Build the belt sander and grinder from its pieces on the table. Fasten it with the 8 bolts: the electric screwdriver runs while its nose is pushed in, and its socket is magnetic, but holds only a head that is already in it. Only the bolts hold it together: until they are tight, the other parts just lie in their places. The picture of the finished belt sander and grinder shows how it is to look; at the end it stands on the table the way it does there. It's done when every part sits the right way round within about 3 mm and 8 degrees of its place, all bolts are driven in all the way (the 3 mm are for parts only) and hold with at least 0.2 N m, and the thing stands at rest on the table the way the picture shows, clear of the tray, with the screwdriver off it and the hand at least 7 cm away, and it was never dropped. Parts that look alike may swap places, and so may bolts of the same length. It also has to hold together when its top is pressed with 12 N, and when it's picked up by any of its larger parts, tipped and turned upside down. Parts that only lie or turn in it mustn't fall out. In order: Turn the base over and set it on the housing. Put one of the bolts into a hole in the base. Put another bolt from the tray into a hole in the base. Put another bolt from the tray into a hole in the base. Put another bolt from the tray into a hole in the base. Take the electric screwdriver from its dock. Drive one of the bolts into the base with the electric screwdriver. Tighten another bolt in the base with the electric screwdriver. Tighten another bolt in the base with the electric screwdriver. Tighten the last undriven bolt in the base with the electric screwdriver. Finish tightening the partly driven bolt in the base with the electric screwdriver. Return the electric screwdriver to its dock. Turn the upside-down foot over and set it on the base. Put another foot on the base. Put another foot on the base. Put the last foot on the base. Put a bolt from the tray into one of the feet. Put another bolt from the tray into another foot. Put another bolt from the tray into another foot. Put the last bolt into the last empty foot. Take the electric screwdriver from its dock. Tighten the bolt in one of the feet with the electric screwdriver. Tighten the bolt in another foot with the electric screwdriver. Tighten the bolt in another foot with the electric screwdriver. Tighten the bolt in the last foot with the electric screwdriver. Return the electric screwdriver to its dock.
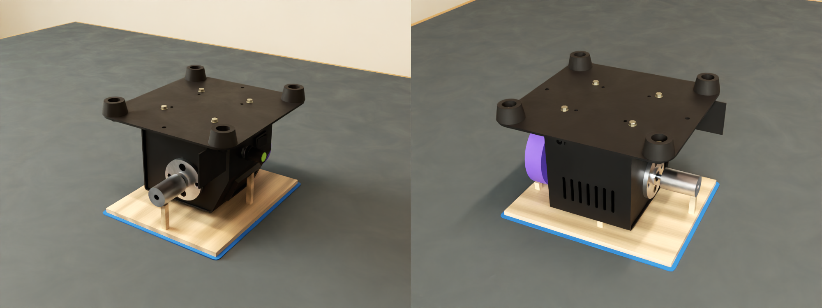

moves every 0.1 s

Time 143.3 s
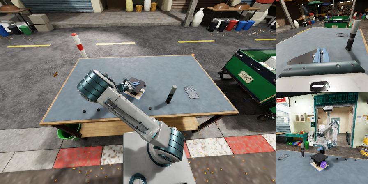C551 R502645393579523556558500418006e463562308

R476511501502487496500
R485516501501492498500e485518492
R493517501500497499500
R498514501
hold
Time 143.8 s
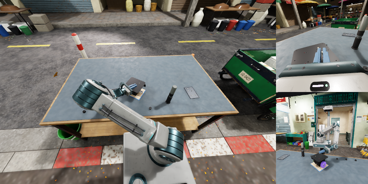C551 R496653393574519564565499424006e457570304

hold
hold
hold
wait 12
R500502500
R501506499
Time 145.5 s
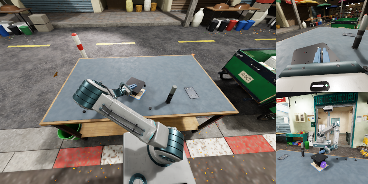C551 R496653393574520564565499424006e457570304

R501508499
hold
R500501500
hold
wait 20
R501501500
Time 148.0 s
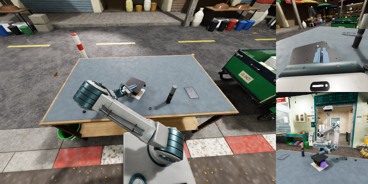C551 R496655393574520564565499424006e456572305

hold
R501501500
R500501500
hold
R500501500
